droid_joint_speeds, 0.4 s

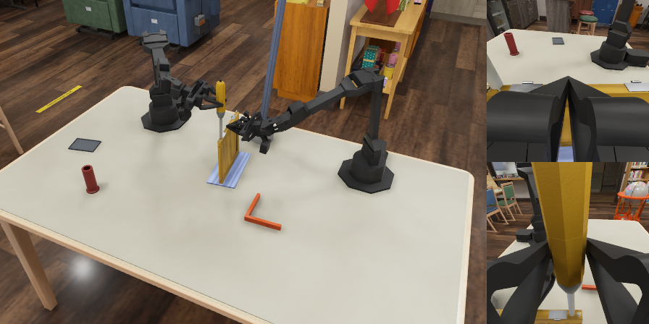R joints 40 8 86 78 60 91, 335 -16 1111, -17 96 -21, 98 17 2, 32. L joints 56 7 112 105 30 63, 270 -21 973, 6 -95 -31, -100 -6 0, 0. Camera 1441 582 1843, -71 -33 -62, -43 90 0

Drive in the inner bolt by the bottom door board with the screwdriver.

[0.00, 0.00, 0.01, 0.01, 0.00, 0.00, 0.58, 0.00, 0.00, 0.00, 0.00, 0.00, 0.00, 1.00]
